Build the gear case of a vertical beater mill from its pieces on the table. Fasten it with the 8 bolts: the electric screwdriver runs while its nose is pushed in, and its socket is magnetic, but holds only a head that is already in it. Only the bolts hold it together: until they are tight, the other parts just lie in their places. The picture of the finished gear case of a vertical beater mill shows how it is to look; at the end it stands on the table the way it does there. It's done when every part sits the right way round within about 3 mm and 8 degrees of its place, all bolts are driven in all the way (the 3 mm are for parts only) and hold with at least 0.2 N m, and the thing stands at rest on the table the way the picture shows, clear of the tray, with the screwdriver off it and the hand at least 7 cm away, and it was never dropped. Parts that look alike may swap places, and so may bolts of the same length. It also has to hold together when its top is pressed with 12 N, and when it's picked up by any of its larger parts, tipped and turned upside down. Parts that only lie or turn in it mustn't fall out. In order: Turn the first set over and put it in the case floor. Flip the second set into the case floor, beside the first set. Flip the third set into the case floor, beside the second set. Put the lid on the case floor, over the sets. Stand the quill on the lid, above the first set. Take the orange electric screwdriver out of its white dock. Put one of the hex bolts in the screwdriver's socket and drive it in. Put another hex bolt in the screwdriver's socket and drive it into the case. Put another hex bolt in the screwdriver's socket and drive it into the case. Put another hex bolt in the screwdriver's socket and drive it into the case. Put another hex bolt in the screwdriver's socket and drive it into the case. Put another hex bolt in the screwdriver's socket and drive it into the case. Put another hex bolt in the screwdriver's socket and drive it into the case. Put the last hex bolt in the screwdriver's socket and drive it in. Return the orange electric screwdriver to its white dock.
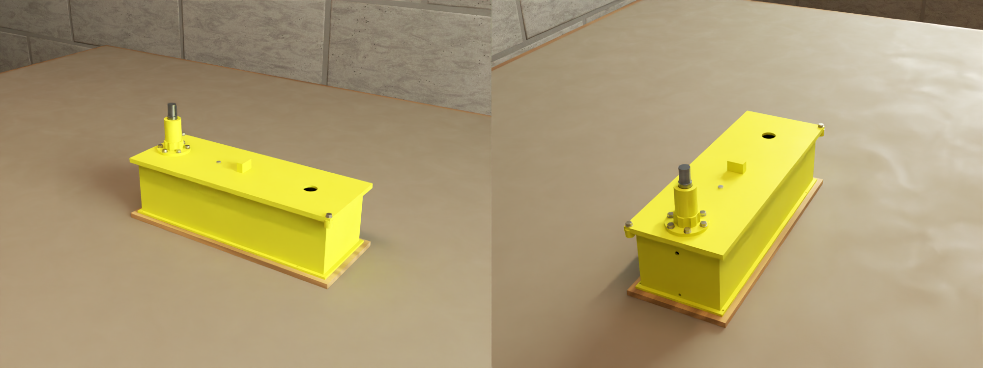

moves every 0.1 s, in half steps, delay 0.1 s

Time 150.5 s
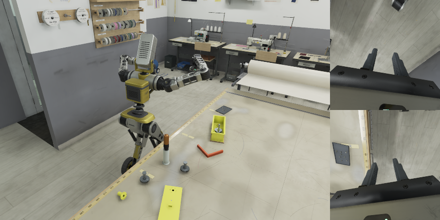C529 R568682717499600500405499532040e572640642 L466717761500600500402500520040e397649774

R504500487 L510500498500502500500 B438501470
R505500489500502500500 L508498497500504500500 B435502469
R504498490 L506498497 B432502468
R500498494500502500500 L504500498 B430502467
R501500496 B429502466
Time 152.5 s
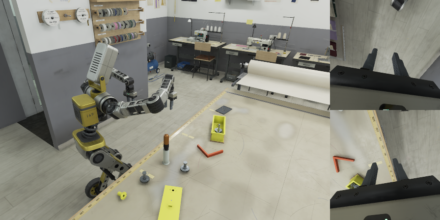C529 R507681589499600501422499563040e488639520 L427717665501600501415500552040e368650704

R502502510500498500500 L494500503500498500500
L496500502
hold
R500500500
hold
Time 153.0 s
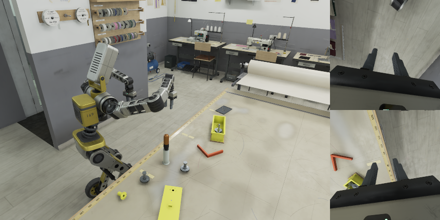C529 R507682591499600501421499562040e489639522 L426717666501600501414500551040e366650705

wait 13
R500500497 L501500499 B501500496
R500500492500502500500 L506500497500502500500 B504500489
R502500480500504500500 L513500493500504500500 B506500481
R503502473500506500500 L518500490500506500500 B509500473
R499500469500508500500 L521500487500508500500 B511500465
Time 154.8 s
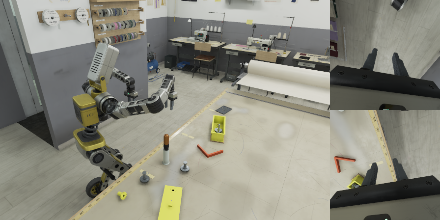C529 R508682586499600501424499565040e488640518 L431717665501600501417500555040e372650706

R498500468500508500500 L521500487500508500500 B514499457
R499500469500506500500 L518500487500506500500 B516499451
R498500470500506500500 L517500485500506500500 B518499445
R494500475499506501500 L515500487500506500500 B519499439
R494500478500506500500 L512500487500506500500 B521499433
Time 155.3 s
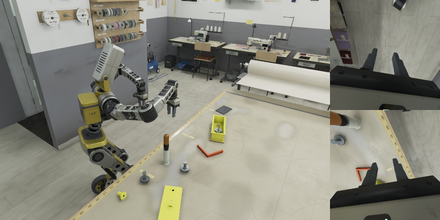C529 R512682558500600501443499582040e476644494 L458717654501600500434500575040e414650706

R494500478500506500500 L511500486500506500500 B522499429
R492500479 L510500487500504500500 B524498425
R492500485500504500500 L507500490500504500500 B525498422
R494500486500504500500 L505500491500504500500 B526498419
R494500489 L504500493 B526498417
